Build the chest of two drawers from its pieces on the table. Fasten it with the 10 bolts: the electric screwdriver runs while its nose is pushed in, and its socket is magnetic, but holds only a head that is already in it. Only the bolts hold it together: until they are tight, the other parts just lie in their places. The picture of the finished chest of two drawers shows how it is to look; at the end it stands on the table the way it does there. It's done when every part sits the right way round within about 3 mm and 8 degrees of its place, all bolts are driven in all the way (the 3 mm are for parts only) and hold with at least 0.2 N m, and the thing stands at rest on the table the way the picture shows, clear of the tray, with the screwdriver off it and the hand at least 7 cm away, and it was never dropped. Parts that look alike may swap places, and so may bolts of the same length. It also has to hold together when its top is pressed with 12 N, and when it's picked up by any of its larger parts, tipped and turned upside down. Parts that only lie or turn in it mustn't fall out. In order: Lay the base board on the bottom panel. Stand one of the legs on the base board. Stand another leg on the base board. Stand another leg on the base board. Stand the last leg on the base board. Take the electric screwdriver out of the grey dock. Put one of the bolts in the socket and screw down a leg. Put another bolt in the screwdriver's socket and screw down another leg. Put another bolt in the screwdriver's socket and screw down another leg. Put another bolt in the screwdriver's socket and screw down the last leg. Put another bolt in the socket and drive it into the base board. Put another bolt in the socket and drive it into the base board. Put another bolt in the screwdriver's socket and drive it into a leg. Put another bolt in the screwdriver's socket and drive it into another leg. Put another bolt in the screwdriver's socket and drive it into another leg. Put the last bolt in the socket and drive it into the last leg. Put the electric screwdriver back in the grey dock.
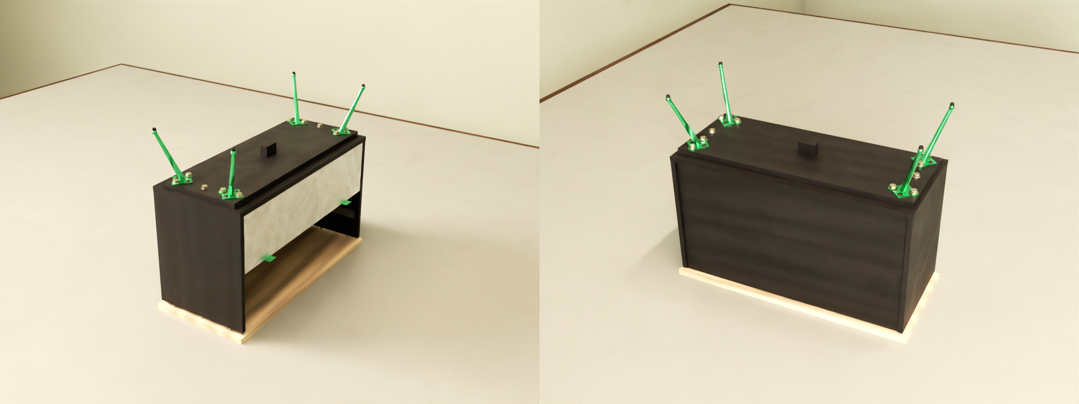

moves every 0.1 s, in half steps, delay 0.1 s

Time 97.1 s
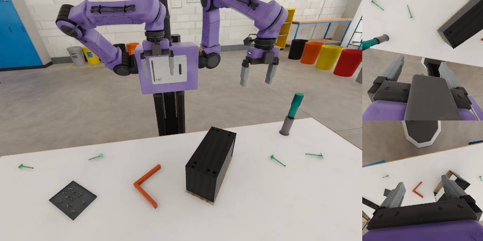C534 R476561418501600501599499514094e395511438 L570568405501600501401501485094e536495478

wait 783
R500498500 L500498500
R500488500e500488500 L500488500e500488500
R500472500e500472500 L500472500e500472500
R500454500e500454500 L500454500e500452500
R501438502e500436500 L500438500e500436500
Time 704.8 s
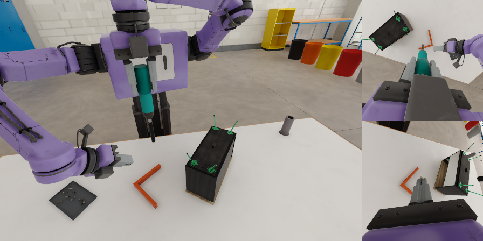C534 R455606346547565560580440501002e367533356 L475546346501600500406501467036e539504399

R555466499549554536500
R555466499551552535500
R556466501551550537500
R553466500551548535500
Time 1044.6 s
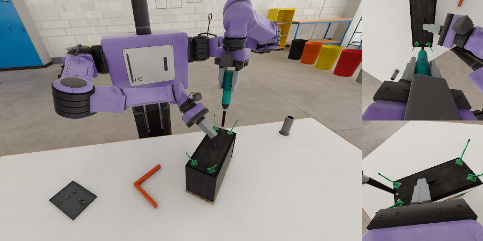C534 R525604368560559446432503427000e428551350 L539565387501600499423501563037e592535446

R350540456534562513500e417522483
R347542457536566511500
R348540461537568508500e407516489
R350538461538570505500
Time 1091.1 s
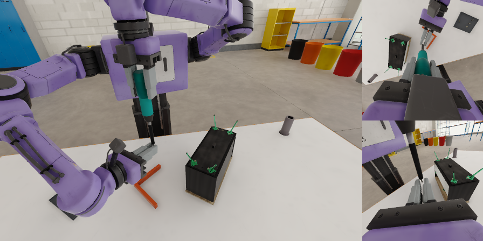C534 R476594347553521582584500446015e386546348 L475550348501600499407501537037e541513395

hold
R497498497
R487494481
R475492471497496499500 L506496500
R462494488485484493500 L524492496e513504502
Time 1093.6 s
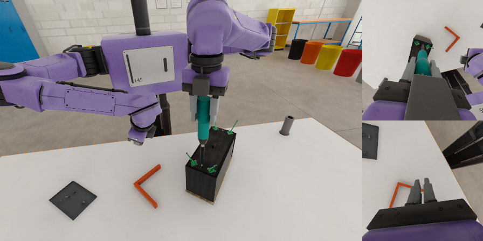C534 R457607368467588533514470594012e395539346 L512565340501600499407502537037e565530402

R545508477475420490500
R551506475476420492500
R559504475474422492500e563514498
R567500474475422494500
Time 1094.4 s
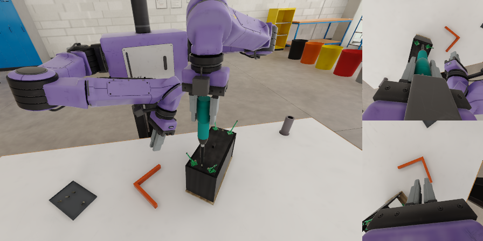C534 R473608360467593482438494578012e413542346 L512565340501600499407502537037e565529402

R603490478471422502494
R610488480470422505500
R617486481468424505494e568548524
R626484484465424508500
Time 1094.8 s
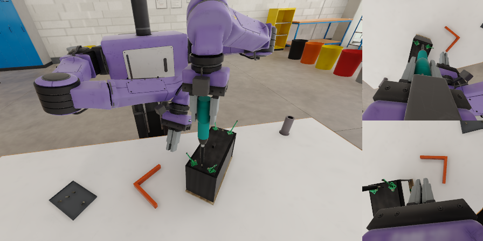C534 R489607356479588456411502546007e424547348 L512565340501600499407501537037e565530402

R628486490465426508495e565558534
R623486492467432508500
R609492495470440506500e545544531
R583506494476454504500
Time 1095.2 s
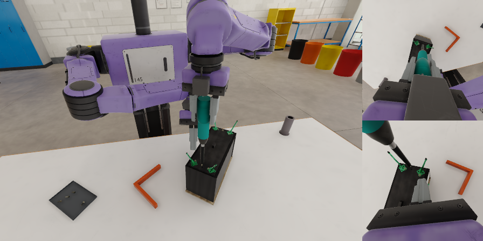C534 R509605353497577437400502507000e435555353 L512565340501600499407502537037e565529402

R556520490484468502500
R532530488
R515530488e499520504
R505522492
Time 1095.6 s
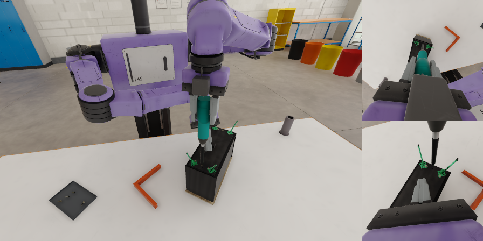C534 R520607351510570429401499486000e439559356 L512565340501600499407502537037e565529402

hold
hold
hold
hold
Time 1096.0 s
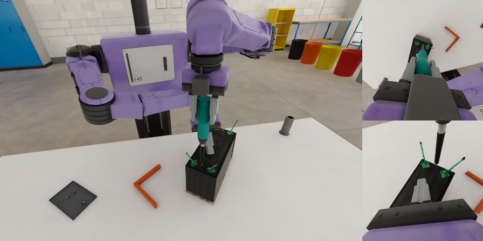C534 R521608351511570429401500485000e439561357 L512565340501600499407502537037e565529402

hold
hold
hold
hold
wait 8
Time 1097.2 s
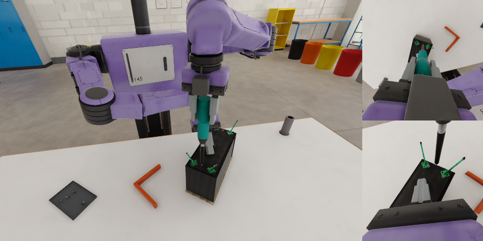C534 R521608351511570429401500485000e439561356 L512565340501600499407502537037e565529402

hold
hold
hold
hold
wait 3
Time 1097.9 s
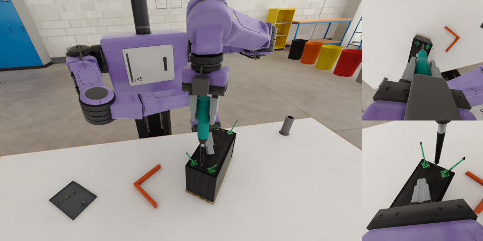C534 R521608351511570429401500485000e439561356 L512565340501600499407502537037e565529402

hold
hold
hold
hold
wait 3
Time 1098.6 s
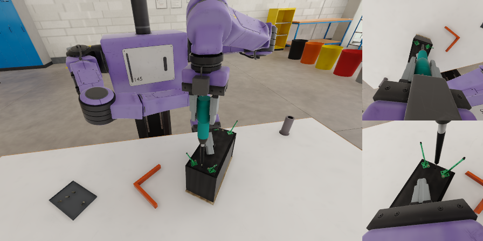C534 R521608351511570429401500485000e439561356 L512565340501600499407502537037e565529402

hold
hold
hold
hold
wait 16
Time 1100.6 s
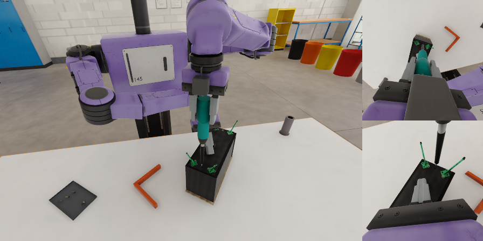C534 R521608351511570429401500485000e439561356 L512565340501600499407502537037e565529402

L501502502
L504510505
L505516507
L504516505
L501512502
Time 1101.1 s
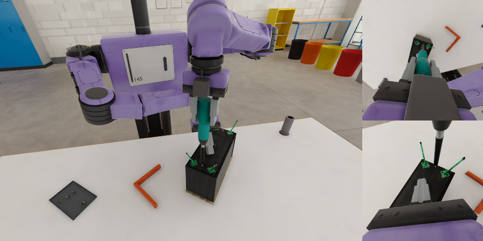C534 R521608351511570429401500485000e439561356 L513567341501600499407502537037e566530402

hold
hold
L503500501
L501500504
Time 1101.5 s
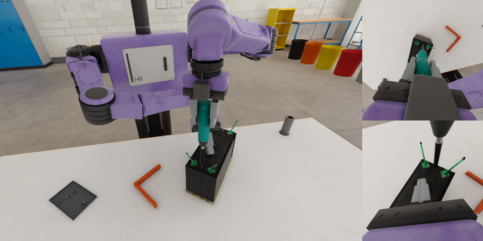C534 R521608351511570429401500485000e439561356 L513568341501600499407502537037e566531402

R498506501 L499500503
hold
L499500498
hold
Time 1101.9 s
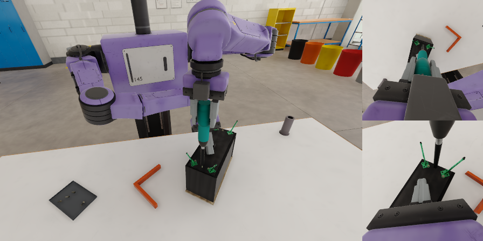C534 R521608351511570429401500485000e439561356 L513568341502600499407502537037e566531402

L502498499
L501498502
L500498500
hold
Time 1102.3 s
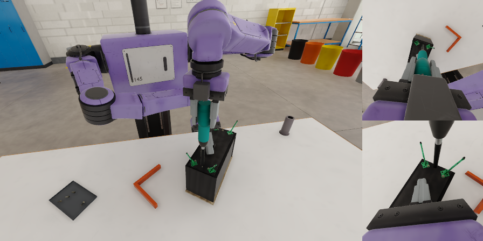C534 R521608351511570429401500485000e439561356 L513568341501600499407502537037e566531402

L499500498
hold
hold
hold
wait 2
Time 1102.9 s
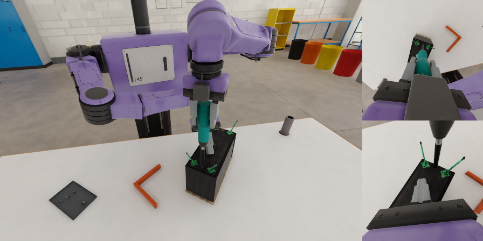C534 R521608351511570429401500485000e439561356 L513569341501600499407502537037e566531402

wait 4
L500502500
L500506500
L500512500
L500514500e504516499
L500514500
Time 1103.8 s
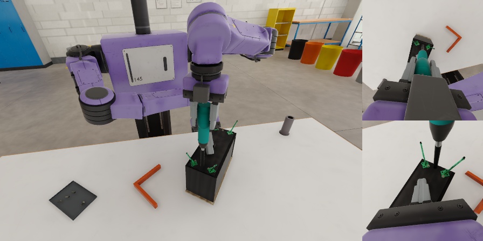C534 R521608351511570429401500485000e439561356 L513570341502600499407502537037e566531402

L500516500
L500516500
L500516500
hold
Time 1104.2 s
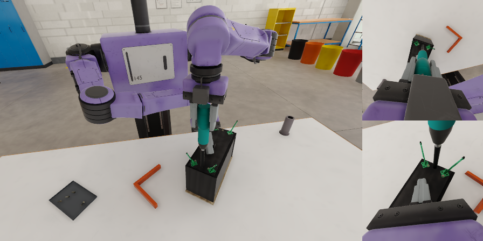C534 R521608351511569429401500485000e439560357 L513571341502600499407502537037e567533402

hold
L501514497
hold
hold
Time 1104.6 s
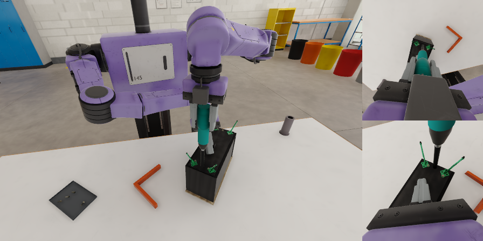C534 R521608351511569429401500485000e439560357 L513571341502600498407502537037e567533402

hold
hold
hold
hold
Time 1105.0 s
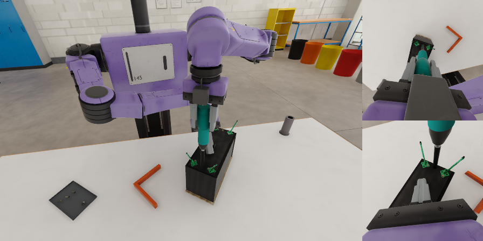C534 R521608351511569429401500485000e439560357 L513571341502600499407502537037e567533402

hold
L501514497
hold
L502514499
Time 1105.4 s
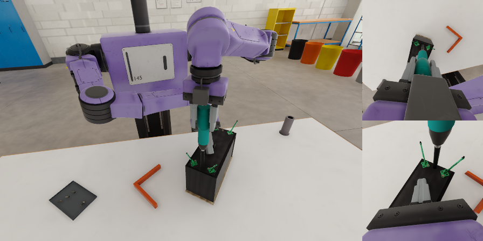C534 R521608351511569429401500485000e439560357 L513571341502600499407502537037e567533402

hold
hold
hold
hold
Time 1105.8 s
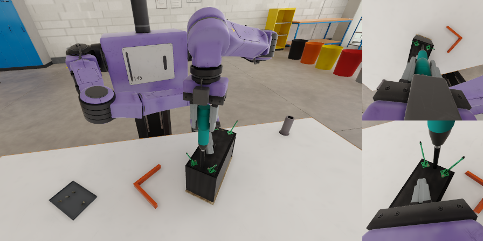C534 R521608351511569429401500485000e439560357 L513571341502600498407502537037e567533402

hold
hold
L501514497
hold
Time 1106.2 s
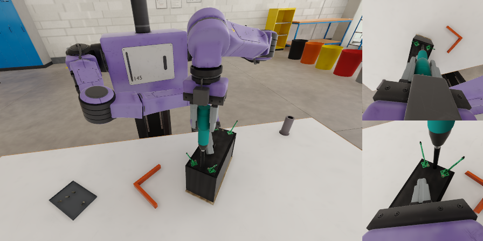C534 R521608351511569429401500485000e439560357 L513571341502600498407502537037e567533402

hold
hold
hold
hold
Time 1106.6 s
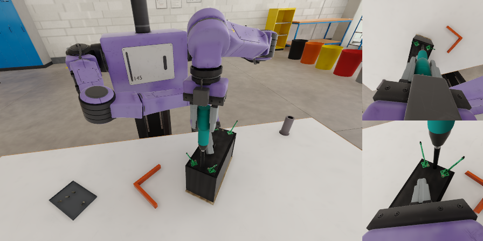C534 R521608351511569429401500485000e439560357 L513572341502600499407502537037e567534402

L499514498
hold
hold
hold
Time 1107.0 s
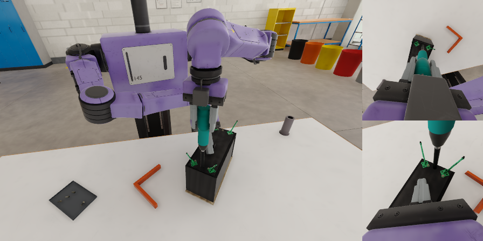C534 R521608351511569429401500485000e439560357 L513572341502600499407502537037e567534402

L502512499501500502500
hold
hold
hold
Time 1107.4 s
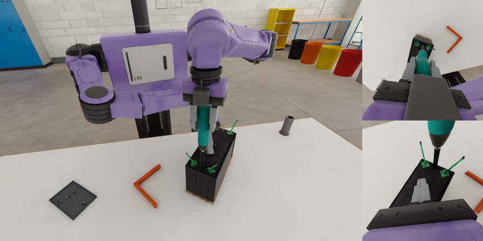C534 R521608351511569429401500485000e439560357 L513572341502600498407502537037e567534402

hold
L499512498
hold
hold
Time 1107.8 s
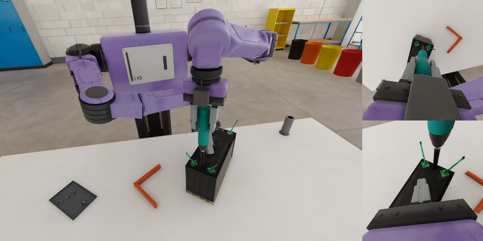C534 R521608351511569429401500485000e439560357 L513572341501600498407502537037e567534402

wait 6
L499508498
L499500498
L500488500
L500478500
L500470500
L500462494e490482497
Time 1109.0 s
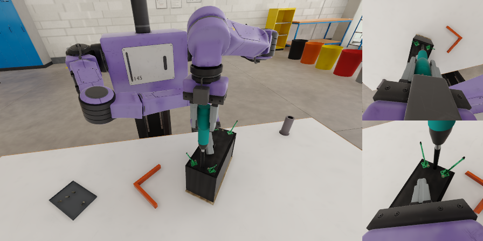C534 R521608351511570429401500485000e439560357 L513571341501600499407502537037e567533402

L499462492
L497474492
hold
hold
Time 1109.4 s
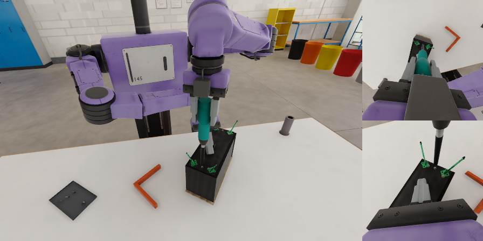C534 R521608351511570429401500485000e439560357 L513566340501600499407501537037e565530402

hold
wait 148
R499498498
R497476499
R491454493503506497500e492480490 L502490499
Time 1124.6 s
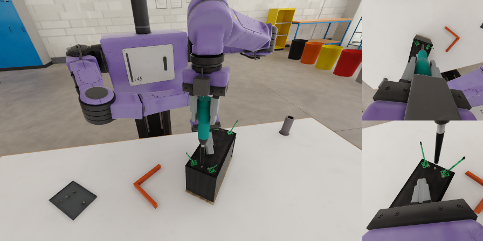C534 R521608351511570429401500485000e439560357 L512565340501600499407501537037e565530402

R472436480507520489500 L502470499
R451430464513538478500e461474474 L510450503
R432432452517552470500 L527436505
R418436442522562467500e432466465 L543434506
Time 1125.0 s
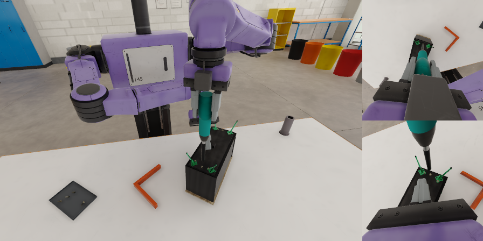C534 R516599347507572431400507496000e436557354 L513561340501600499407501537037e565528402

R410440439521566465500 L550440508
R407446438521568463500e417460470 L543454506
R407454442521570463500 L527470505e508486510
R407462448519572463500
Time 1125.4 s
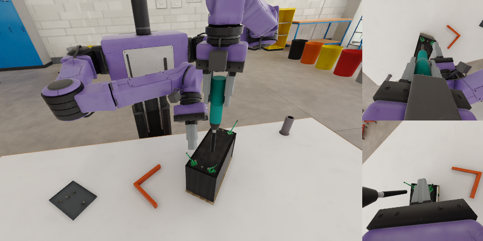C534 R503590338500579439408524531000e425551349 L521552341501600499407501537037e567523405

R405472455518572466500
R405476460516574467500
R404484464516574467500e417466494
R406488470514576469500
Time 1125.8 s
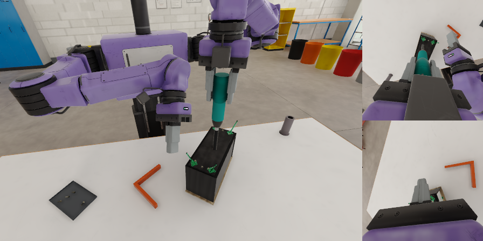C534 R488586331493585447433535565000e412545346 L521551341501600499407501537037e567522406

R405494473514576469500e418482502
R406498474513576470500
R406506476511576471500
R407510478509576473500e417490513
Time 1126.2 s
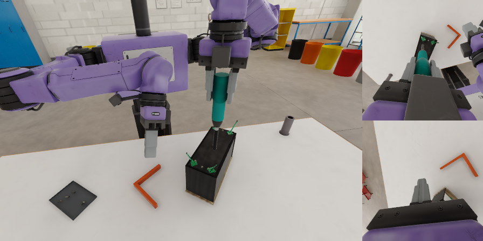C534 R472585327489590459476538589000e395541346 L521551341501600499407501537037e567523406

R407516484509576473500
R407520489508576474500
R407526491506576476500e419502523
R410530492506578476500
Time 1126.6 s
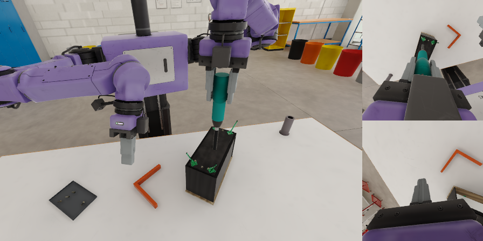C534 R460587325487593467514535593000e385540348 L521551341501600499407501537037e567523406

R412536498506578476500
R413540500505578479500e425514533
R414544503505578479500
R416548503505578479500
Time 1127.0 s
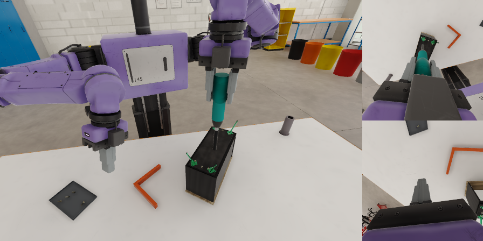C534 R446593324487596475555528579000e373541353 L521551341501600499407501537037e567522406

R418550504503578480500
R418556504504578482500
R418562508505578483500
R419568510503578484514
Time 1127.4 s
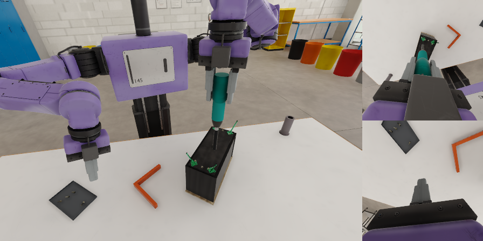C534 R434601324488598483585519549000e362543359 L521551341501600499407501537037e567523406

R420572514503578484507
R423578515501578485507
R425584516501578485500
R425590516501578485509
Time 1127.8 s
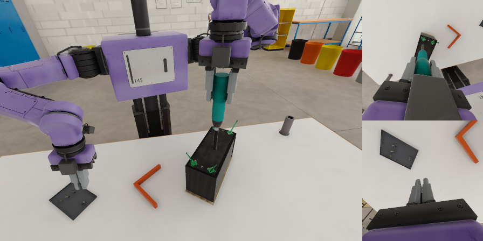C534 R422613326491599489599510509008e353546367 L521551341501600499407501537037e567523406

R428594518501580485500
R430596519502578487505
R435596519502572487500
R445592518500560489500
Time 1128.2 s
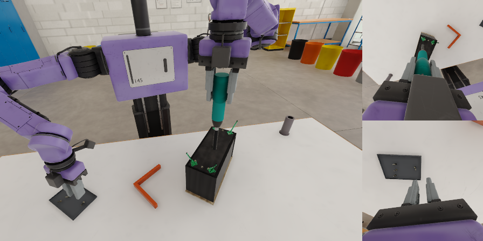C534 R411627329494600493594503467021e346548375 L521551341501600499407501537037e567523406

R462582512500540494500
R479564506499522496500
R491542503
hold
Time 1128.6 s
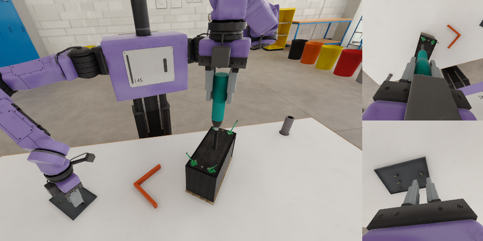C534 R405640330497600494585500447021e344550378 L521551341501600499407501537037e567523406

hold
hold
hold
hold
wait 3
